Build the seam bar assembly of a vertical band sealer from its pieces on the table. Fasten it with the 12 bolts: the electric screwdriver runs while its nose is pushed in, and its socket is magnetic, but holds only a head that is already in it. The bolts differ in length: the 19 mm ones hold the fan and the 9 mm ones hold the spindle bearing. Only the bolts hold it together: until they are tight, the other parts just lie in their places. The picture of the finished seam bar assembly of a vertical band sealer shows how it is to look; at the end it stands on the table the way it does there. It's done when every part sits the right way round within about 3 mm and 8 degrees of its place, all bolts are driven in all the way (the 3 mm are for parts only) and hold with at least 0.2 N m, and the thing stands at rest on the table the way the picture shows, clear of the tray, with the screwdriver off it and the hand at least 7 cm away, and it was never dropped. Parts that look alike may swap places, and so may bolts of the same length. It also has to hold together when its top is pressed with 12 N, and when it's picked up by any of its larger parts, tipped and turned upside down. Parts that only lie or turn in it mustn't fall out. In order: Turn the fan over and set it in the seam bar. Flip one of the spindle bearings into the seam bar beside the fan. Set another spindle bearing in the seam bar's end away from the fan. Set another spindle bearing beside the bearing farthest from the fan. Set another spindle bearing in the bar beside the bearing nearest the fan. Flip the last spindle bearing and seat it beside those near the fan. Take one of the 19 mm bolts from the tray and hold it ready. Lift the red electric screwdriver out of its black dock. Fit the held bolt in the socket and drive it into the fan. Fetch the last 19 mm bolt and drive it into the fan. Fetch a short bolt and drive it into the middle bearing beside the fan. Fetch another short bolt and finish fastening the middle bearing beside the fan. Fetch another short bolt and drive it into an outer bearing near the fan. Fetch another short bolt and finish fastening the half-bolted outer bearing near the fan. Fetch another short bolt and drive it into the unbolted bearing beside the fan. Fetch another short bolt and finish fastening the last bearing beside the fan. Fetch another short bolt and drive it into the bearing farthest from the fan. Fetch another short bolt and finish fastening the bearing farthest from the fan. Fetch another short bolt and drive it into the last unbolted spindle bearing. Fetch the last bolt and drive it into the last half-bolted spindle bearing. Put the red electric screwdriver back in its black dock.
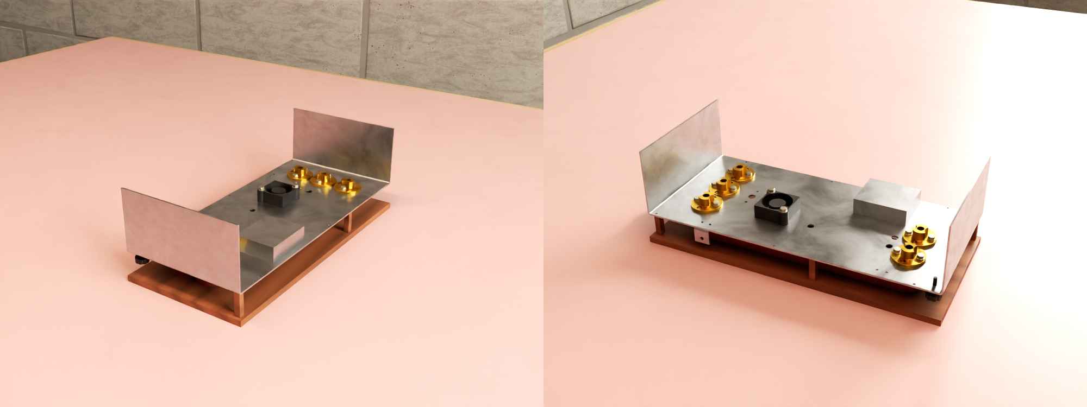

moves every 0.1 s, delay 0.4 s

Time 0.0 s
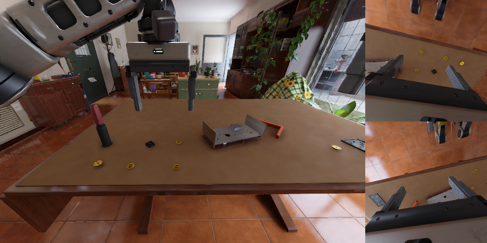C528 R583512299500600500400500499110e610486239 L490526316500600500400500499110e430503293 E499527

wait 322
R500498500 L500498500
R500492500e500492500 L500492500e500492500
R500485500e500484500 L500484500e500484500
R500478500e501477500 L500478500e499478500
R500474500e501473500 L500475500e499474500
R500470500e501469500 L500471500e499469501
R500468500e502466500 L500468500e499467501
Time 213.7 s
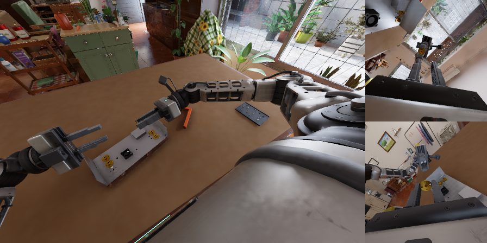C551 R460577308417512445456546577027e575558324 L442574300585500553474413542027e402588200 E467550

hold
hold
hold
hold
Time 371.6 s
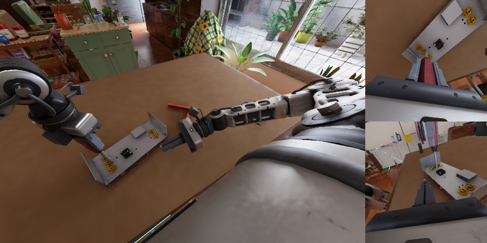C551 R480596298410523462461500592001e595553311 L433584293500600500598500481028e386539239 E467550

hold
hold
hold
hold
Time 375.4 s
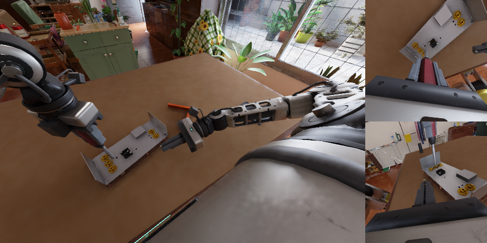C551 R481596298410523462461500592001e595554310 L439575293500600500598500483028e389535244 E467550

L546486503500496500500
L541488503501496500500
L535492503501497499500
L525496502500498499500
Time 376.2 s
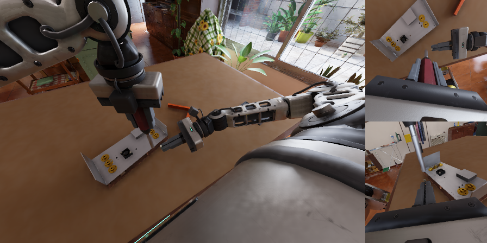C551 R481596298410523462461500592001e595555310 L476562296500600500600500495028e413525266 E467550

hold
hold
hold
hold
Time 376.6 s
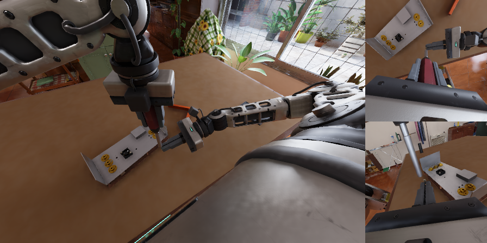C551 R481596298410523462461500592001e595555310 L481562296500600500600500496028e417524267 E467550

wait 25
L500499500500499500500
L500499501500494500500
L500500502500488500500
L500501502500484500500
L500501502500483500500
L500501502500483500500
L500501502500484500500
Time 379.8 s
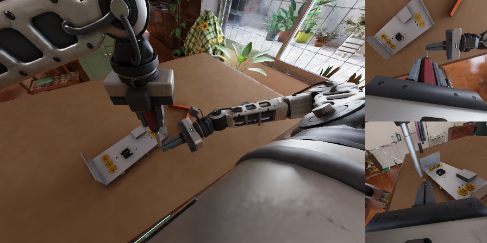C551 R481596298410523462461500592001e595555310 L480562297501600500600499502028e416524267 E467550

L500502502500484500500
L500502501500484500500
L500502500500489500500
hold
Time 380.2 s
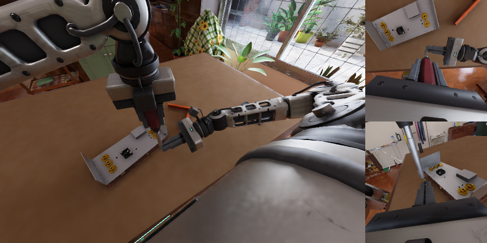C551 R481596298410523462461500592001e595555310 L480563298501600500596499527028e417524267 E467550

L499501500
L500502500
L500503500
L500502500500499500500
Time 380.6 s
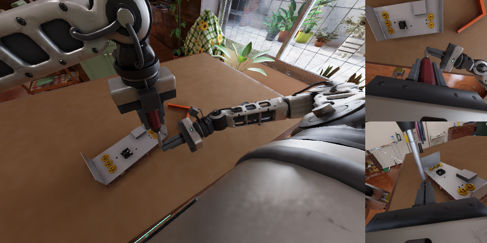C551 R481596298410523462461500592001e595555310 L480564298501600500590499544028e417524267 E467550

L500501500500493500500
L500500500500487500500
L500500500500493500500
L500500500500504500500
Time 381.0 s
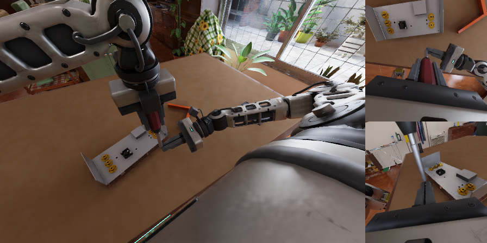C551 R481596298410523462461500592001e595555310 L480565298500600500590500544028e416524267 E467550

L500499499500513500500
L501499499500517500500
L501500500500515500500
L501500501500511500500
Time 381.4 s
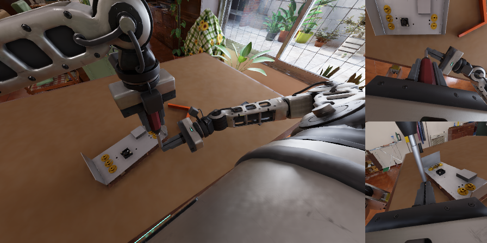C551 R481597298410523462461500592001e595555310 L480565298500600500585500553028e416524267 E467550

L500500500500500500500
L499499500500489500500
L499499500500489500500
L500499500500495500500
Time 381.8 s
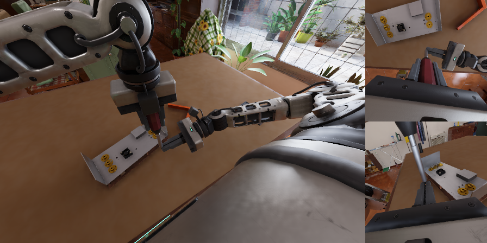C551 R481596298410523462461500592001e595555310 L481565298500600500594500534028e417524267 E467550

L500500500
hold
Le498483497
hold
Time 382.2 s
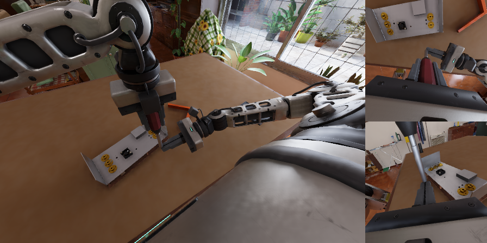C551 R481596298410523462461500592001e595555310 L480565298500600500590500543028e416524267 E467550

hold
hold
hold
hold
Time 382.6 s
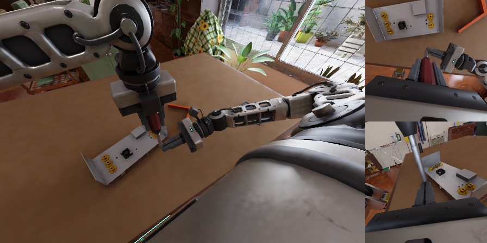C551 R481597298410523462461500592001e595555310 L480565298500600500590500543028e416522267 E467550

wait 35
R500500500500500500515
R500500500500500500508
hold
hold
hold
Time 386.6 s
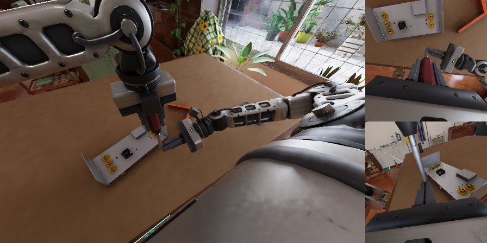C551 R481597298410523462461500592001e595555310 L480566298500600500590500543028e416520267 E467550

R504500503499500499500 L497497499
R509501506497501498500 L492494498
R516502513492503493500 L482494496
R523503519487505487503 L471496493
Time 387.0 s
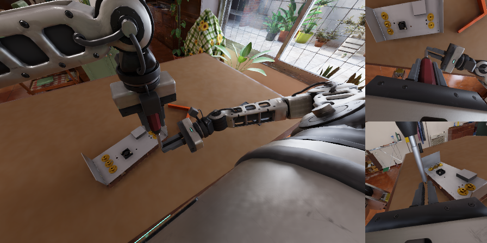C551 R481597298410523462461500592009e595555310 L480566298500600500590500543028e416520267 E467550

R528503525480509481503 L459499492
R531504529474513476496 L450503492
R532505533470516474500 L448506492
R532505535469518472500 L449508491
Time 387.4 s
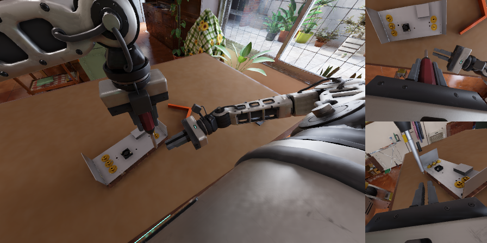C551 R486597302411527463464511593009e597552309 L475564297500600501590500543028e413520265 E467550

R532505536470521472500 L452510492
R532505536471523472500 L454513493
R532504536472525473500 L460517494
R533503537473527473500 L466520494
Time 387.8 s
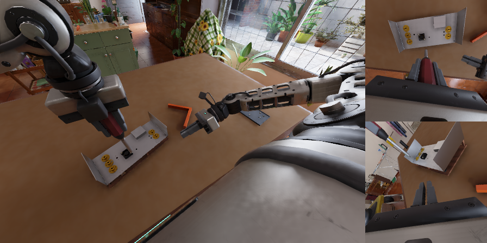C551 R499599315417544466494554584006e601540308 L454566294500600501590499543028e398523253 E467550

R535503535474529474500 L477518495
R537503532476531475500 L488513496
R540503528478533475500 L495507498
R541503524480534476500
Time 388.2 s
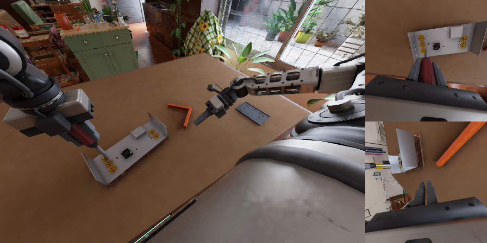C551 R513601331428562470545575547006e603535306 L435573291500600500590500543028e387527240 E467550

R542503520482536477500
R544503516483537477500
R546503511485538478500
R548503508487539479500e506488489
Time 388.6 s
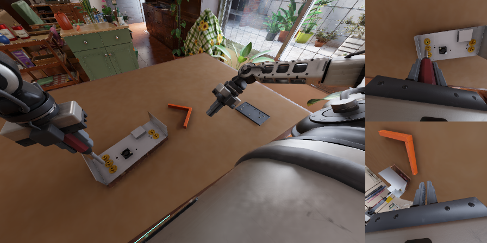C551 R530602344442578476581558492006e604532305 L430578289500600500590500543028e383531234 E467550

R550504507489540480500
R551504507491541481500
R550503506493542482500 L500499500
R549503504495543483500
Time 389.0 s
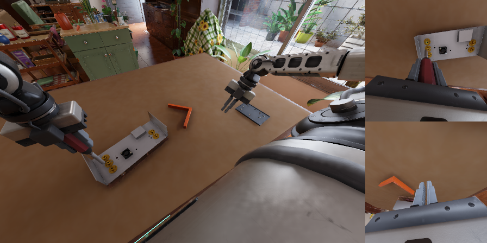C551 R549604350459590484574522437006e606527302 L430578289500600500590500543028e383531234 E467550

R548505504498542484500e503488492
R547508504499541485500
R541510503501535488500
R534511501501528490500
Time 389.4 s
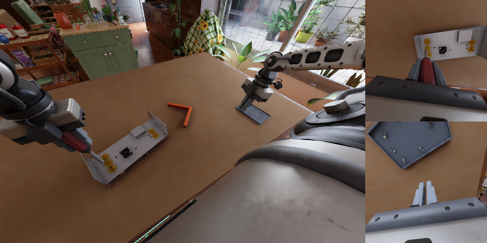C550 R573601355478597491525497403006e610517300 L432574291500600500590500543028e386527236 E467550

R522510501501518494500
R513510500501510497500
R505506499
R502502500500501499500
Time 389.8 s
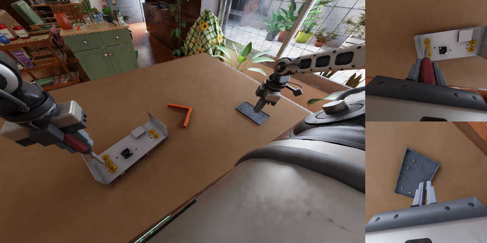C551 R590609354495600498469497405006e608516295 L430578289500600500590500543028e383531234 E467550

R500500500
hold
hold
hold
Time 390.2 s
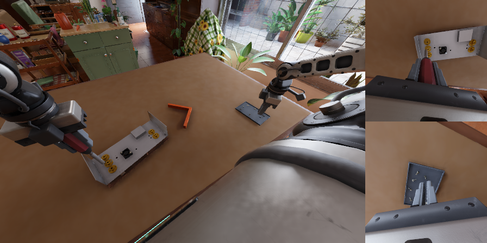C551 R595612354499600500456499410006e608516296 L430578289500600500590500543028e383531234 E467550

hold
hold
hold
hold
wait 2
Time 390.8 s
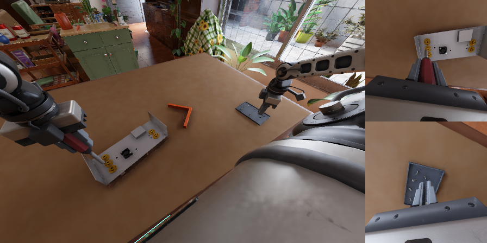C551 R595612354500600499456499410006e608516296 L430578289500600500590500543028e383531234 E467550

hold
hold
hold
hold
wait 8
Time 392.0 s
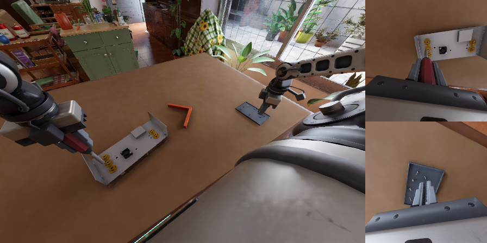C551 R595612354500600499456499410006e608516296 L430578289500600500590500543028e383531234 E467550

hold
hold
hold
hold
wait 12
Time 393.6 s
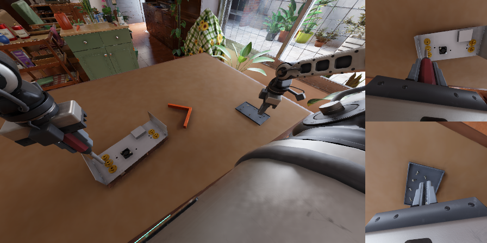C551 R595612354500600499456499410006e608516296 L430578289500600500590500543028e383531234 E467550

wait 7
R500502500 L500501500
R500504500500501500500 L499502500
R501507499 L499504500
R501508499500501500500 L499504500
R500509499500501500500 L500504500
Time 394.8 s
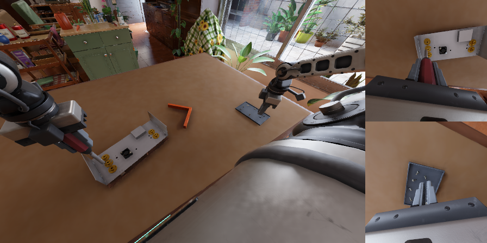C551 R595612354500600499456499410006e608516296 L430578289500600500590500543028e383531234 E467550

R500510500500501500500 L500504500
R500509500 L500503500
R500506500 L500502500
R500503500 L500502500
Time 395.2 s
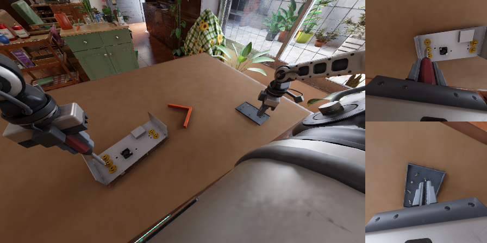C551 R595615354500600499455499411006e608517297 L430579289500600500590500543028e383531234 E467550

R500502500 L500502499
hold
R500501500500500500494
hold
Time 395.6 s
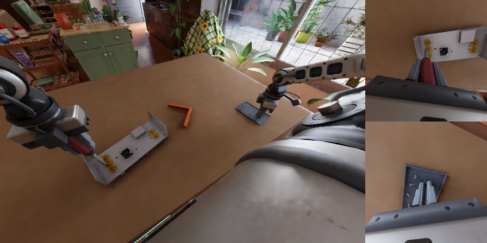C551 R595618354500600499454499411006e608519298 L430581289500600500590500543028e383532234 E467550

hold
hold
hold
hold
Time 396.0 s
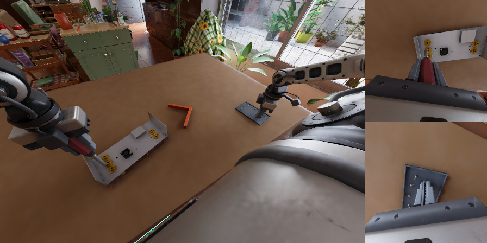C551 R595618354500600499454499411001e608519298 L430582289500600501590500543028e383533234 E467550

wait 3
Re494490507 Le501515502
hold
R500501499500500500500
hold
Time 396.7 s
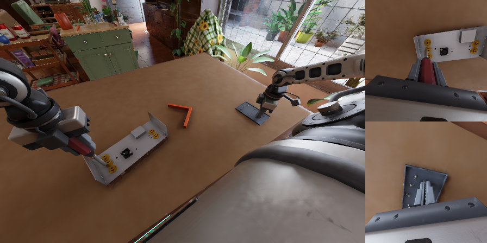C551 R595618354500600499454499411001e608519298 L430582289500600501590500543028e383533234 E467550

hold
hold
hold
hold
